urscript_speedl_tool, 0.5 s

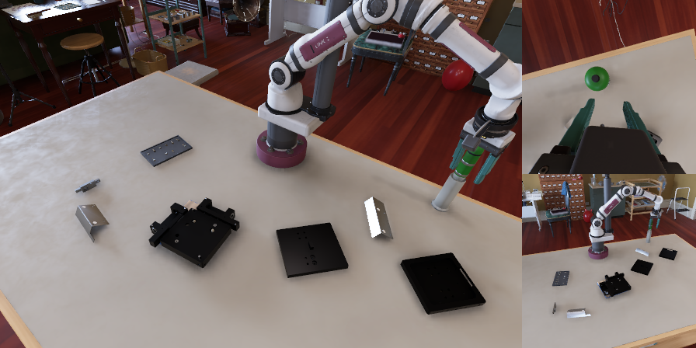R 499 480 528, 17 98 11, 54 -1 -84, 50. Camera 652, 1 68 73, 100 -1 0

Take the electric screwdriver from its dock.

speedl(in_tool([0.024, -0.031, 0.021, -0.01, -0.31, 0.02]), a=5)
rq_move(95)
